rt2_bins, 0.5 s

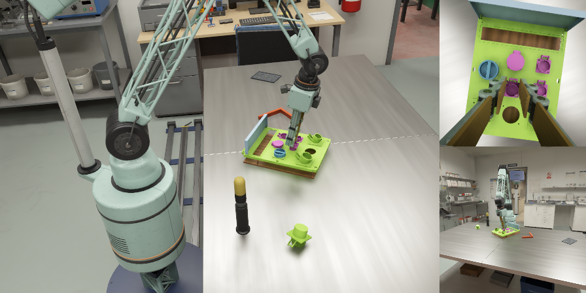R 488 -393 851, -3 19 -98, 99 11 -1, 28. Base. Camera -683 -901 1708, 66 49 -57, 54 -84 -9

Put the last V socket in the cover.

0 128 131 123 114 126 130 228 128 128 128
